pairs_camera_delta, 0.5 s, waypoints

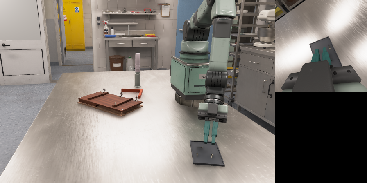R 239 162 806, -21 91 -35, -94 -10 32, 13. Camera 443, 0 -96 -29

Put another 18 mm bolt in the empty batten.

position x=+10 y=+24 z=-5 rotation rx=-2.5 ry=+2.1 rz=+1.6
